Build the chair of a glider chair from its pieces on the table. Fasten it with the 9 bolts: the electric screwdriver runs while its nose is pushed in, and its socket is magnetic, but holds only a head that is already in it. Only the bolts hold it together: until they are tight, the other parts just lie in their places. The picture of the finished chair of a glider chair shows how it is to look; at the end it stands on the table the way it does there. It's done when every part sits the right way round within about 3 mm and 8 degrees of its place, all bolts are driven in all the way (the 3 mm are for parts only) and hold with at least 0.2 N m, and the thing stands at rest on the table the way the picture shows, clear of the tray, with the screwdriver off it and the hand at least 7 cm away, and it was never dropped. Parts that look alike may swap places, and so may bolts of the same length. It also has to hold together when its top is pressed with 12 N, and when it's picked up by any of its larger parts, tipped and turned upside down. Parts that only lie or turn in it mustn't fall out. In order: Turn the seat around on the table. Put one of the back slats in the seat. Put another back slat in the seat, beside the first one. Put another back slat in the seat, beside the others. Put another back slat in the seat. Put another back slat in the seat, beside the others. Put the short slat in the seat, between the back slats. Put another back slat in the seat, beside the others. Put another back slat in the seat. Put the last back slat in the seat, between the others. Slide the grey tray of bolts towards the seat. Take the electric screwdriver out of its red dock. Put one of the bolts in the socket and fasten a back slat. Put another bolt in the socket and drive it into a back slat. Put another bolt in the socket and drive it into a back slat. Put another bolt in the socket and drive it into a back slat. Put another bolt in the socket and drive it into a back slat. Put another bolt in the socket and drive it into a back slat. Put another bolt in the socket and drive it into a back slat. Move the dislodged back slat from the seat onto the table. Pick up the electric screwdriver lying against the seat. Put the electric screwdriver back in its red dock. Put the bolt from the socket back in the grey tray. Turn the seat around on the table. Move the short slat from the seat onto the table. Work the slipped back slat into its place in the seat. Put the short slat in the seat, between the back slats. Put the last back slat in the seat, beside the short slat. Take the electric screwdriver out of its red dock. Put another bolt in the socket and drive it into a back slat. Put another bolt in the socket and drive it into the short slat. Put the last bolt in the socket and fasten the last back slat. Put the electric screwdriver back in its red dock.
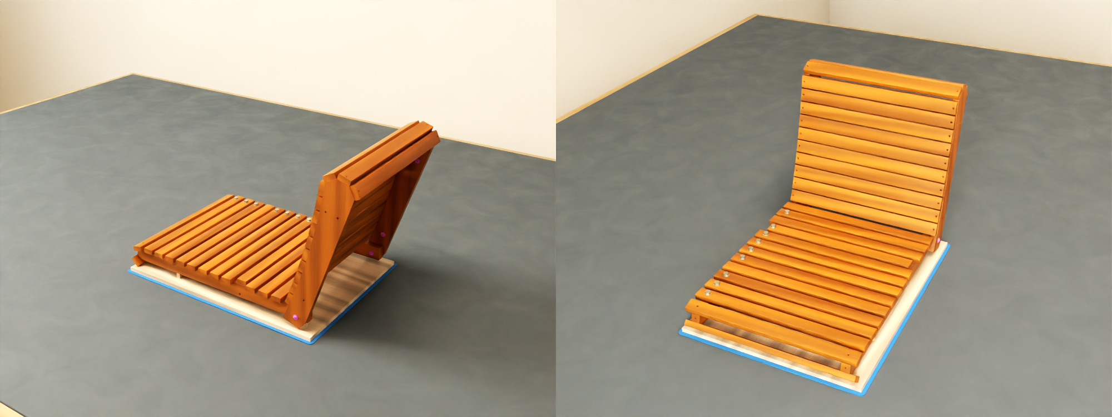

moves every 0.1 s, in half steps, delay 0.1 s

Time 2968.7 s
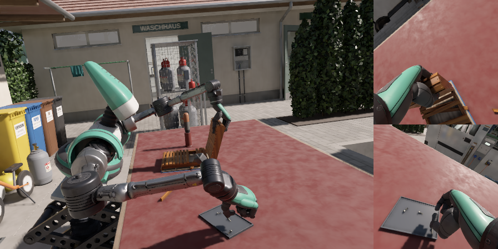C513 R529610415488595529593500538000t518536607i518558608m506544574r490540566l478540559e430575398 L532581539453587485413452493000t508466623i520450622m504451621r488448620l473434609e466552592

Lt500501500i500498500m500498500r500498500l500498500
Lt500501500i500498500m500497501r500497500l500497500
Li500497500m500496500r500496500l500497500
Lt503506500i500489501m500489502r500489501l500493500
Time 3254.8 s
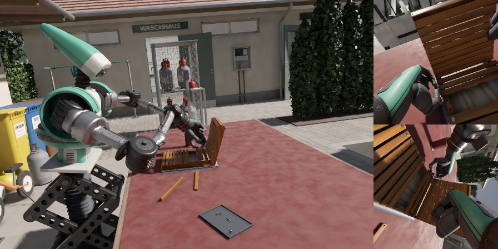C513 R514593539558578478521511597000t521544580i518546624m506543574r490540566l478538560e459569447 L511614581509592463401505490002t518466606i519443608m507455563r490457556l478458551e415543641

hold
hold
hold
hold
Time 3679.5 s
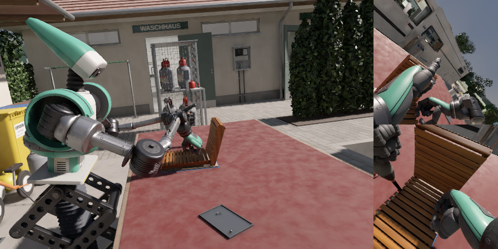C513 R497604540468589532594526520001t517536606i519558608m507544574r490541565l479539560e465569438 L499565560513497401401506487000t567405579i522454579m505459577r489461576l471455577e385580607

hold
hold
hold
hold
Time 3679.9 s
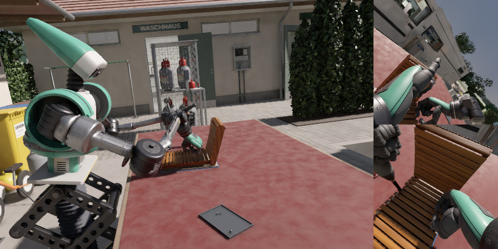C513 R497604540468589532594526520001t517536606i519558608m507544574r490541565l479539560e465569438 L499565560513497401401506487000t567405579i522454579m505459577r489461576l471455577e385580607

hold
hold
hold
hold
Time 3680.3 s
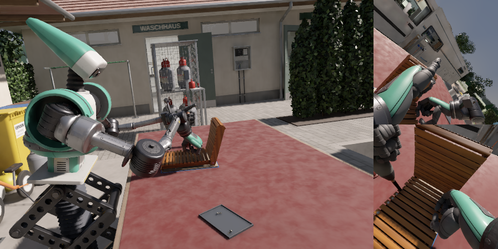C513 R497604540468589532594526520001t517536606i519558608m507544574r490541565l479539560e465569438 L499565560513497401401506487000t567405579i522454579m505459577r489461576l471455577e385580607

hold
hold
hold
hold
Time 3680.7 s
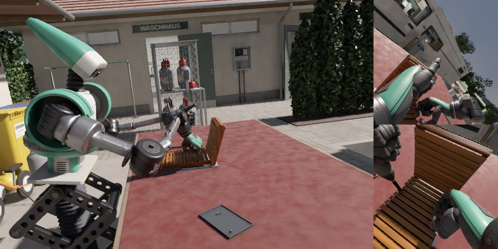C513 R498604540468589532594526520001t517536606i519558608m507544574r490541565l479539560e465569438 L499565560513497401401506487000t567405579i522454579m505459577r489461576l471455577e385580607

hold
hold
hold
hold
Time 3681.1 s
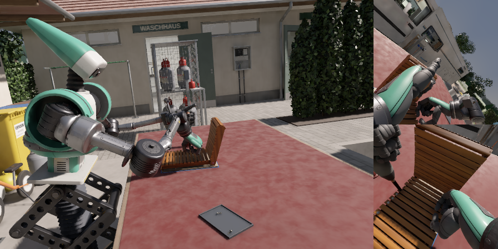C513 R497604540468589532594526520001t517536606i519558608m507544574r490541565l479539560e465569438 L499565560513497401401506487000t567405579i522454579m505459577r489461576l471455577e385580607

L500500500498500499500
hold
L500502500497500501500
L498506499
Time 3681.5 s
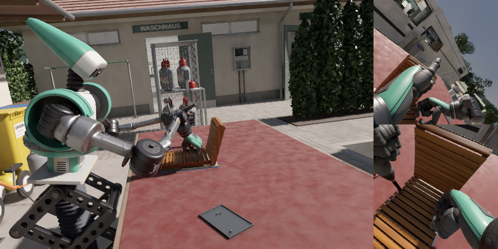C513 R497604540468589532594526520001t517536606i519558608m507544574r490541565l479539560e465569438 L499564561513496401401506487000t567405579i522454579m505459577r489461575l471455577e385580607

L498508499
L498508499
L500510500497500501500
hold
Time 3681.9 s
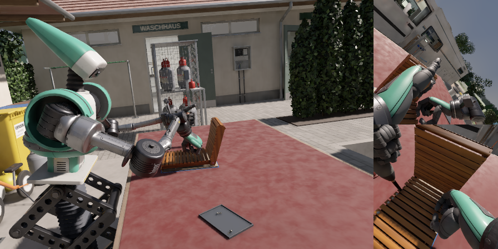C513 R497604540468589532594526520001t517536606i519558608m507544574r490541565l479539560e465569438 L499565560513496401401506487000t567406579i522454579m505459577r489461575l471455577e385580607

hold
hold
hold
L500506500
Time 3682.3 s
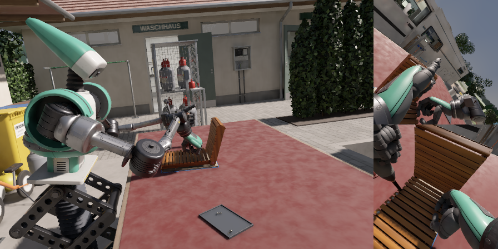C513 R497604540468589532594526520001t517536606i519558608m507544574r490541565l479539560e465569438 L499566561513496401401507487000t567406579i522454579m505459577r489461575l471455577e385581606

hold
hold
hold
hold
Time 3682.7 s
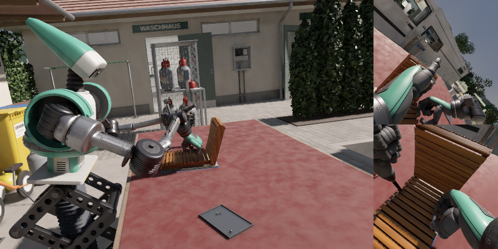C513 R497604540468589532594526520001t517536606i519558608m507544574r490541565l479539560e465569438 L499566561513496401401507487000t567406579i522454579m505459577r489461575l471455577e385581606

hold
hold
L500506500
hold
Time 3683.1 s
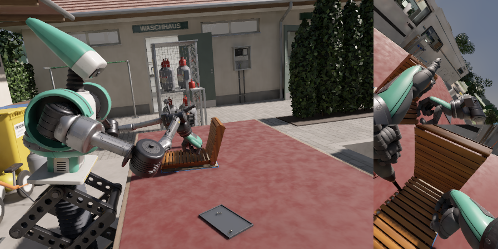C513 R497604540468589532594526520001t517536606i519558608m507544574r490541565l479539560e465569438 L499566561513496401401507487000t567406579i522454579m505459577r489461575l471455577e385581606

hold
hold
hold
hold
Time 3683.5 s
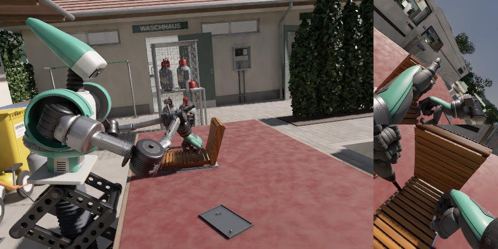C513 R497604540468589532594526520001t517536606i519558608m507544574r490541565l479539560e465569438 L499566561513496401401507487000t567406579i522454579m505459577r489461575l471455577e385581606

hold
L501506498
hold
hold
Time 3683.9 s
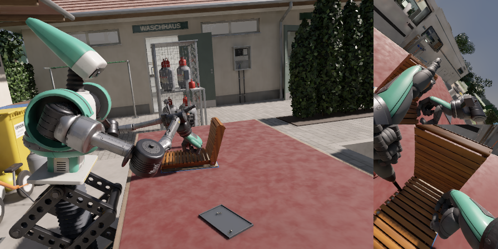C513 R497604540468589532594526520001t517536606i519558608m507544574r490541565l479539560e465569438 L499566560513496401401507487000t567406579i522454579m505459577r489461575l471455577e385581606

hold
L500506500
hold
hold
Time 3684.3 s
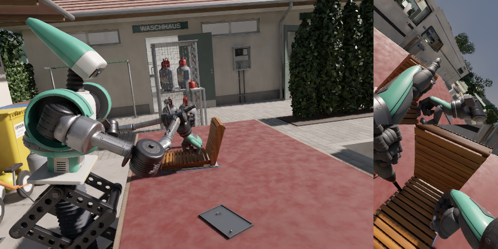C513 R497604540468589532594526520001t517536606i519558608m507544574r490541565l479539560e465569438 L499566560513496401401506487000t567406579i522454579m505459577r489461575l471455577e385581606

hold
hold
hold
hold
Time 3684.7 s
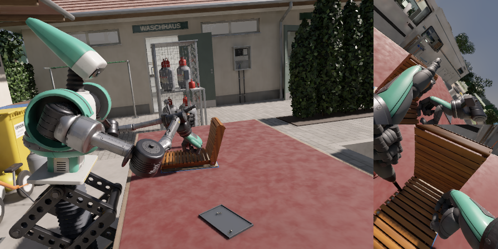C513 R497604540468589532594526520001t517536606i519558608m507544574r490541565l479539560e465569438 L499566560513496401401506487000t567406579i522454579m505459577r489461575l471455577e385581606

hold
hold
hold
hold
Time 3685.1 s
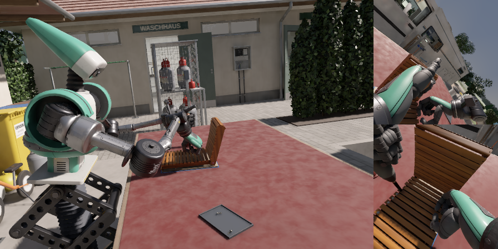C513 R497604540468589532594526520001t517536606i519558608m507544574r490541565l479539560e465569438 L499566561513496401401506487000t567406579i522454579m505459577r489461575l471455577e385581606

hold
hold
hold
hold
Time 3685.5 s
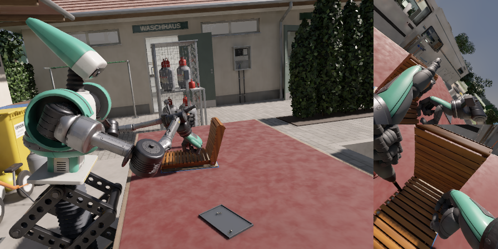C513 R497604540468589532594526520001t517536606i519558608m507544574r490541565l479539560e465569438 L499566561513496401401506486000t567406579i522454579m505458577r489461576l471455577e385581606

Li500501496
hold
hold
hold
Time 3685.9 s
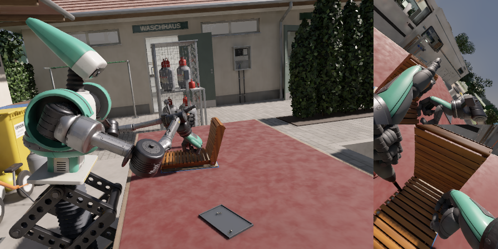C513 R497604540468589532594526520001t517536606i519558608m507544574r490541565l479539560e465569438 L499566561513496401401506487000t567406579i522454579m505459577r489461576l471455577e385581606

L500508500
L500510500
hold
hold
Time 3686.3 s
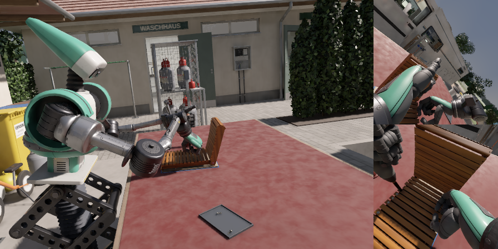C513 R497604540468589532594526520001t517536606i519558608m507544574r490541565l479539560e465569438 L499567561513496401401507487000t567406579i522454579m505459577r489461576l471455577e385581606

hold
hold
hold
hold
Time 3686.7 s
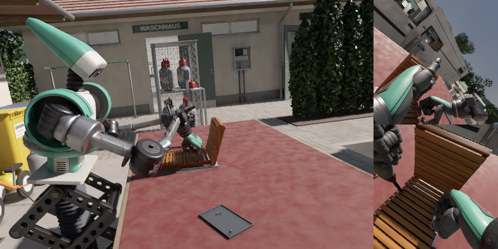C513 R497604540468589532594526520001t517536606i519558608m507544574r490541565l479539560e465569438 L499567561513496401401507487000t567406579i522454579m505459577r489461576l471455577e385581606

hold
hold
hold
hold
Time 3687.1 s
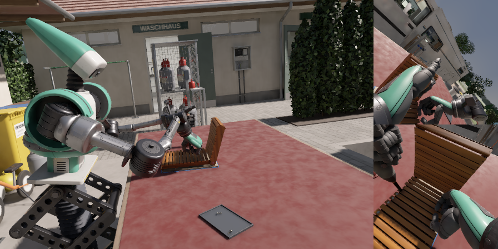C513 R497604540468589532594526520001t517536606i519558608m507544574r490541565l479539560e465569438 L499567561513496401401507487000t567406579i522454579m505459577r489461576l471455577e385581606

hold
hold
hold
hold
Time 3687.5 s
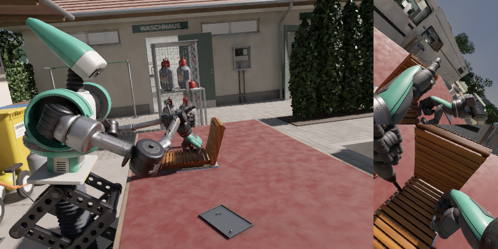C513 R497604540468589532594526520001t517536606i519558608m507544574r490541565l479539560e465569438 L499567561513496401401507487000t567406579i522454579m505459577r489461576l471455577e385581606

hold
hold
hold
hold
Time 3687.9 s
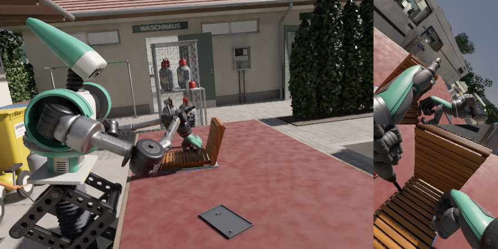C513 R497604540468589532594526520001t517536606i519558608m507544574r490541565l479539560e465569438 L499567561513496401401507487000t567406579i522454579m505459577r489461576l471455577e385581606

hold
L500494500497500501500
L500482500500500500500
L498472499e498482513
